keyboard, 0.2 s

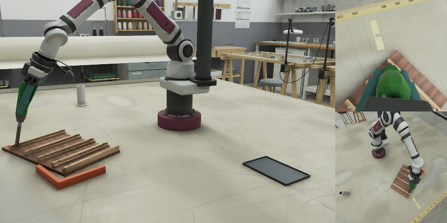R -431 242 921, -47 88 -3, -8 0 100, 29. Camera 379, 0 26 97, 100 0 0

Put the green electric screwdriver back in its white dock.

> d5 j2 x29
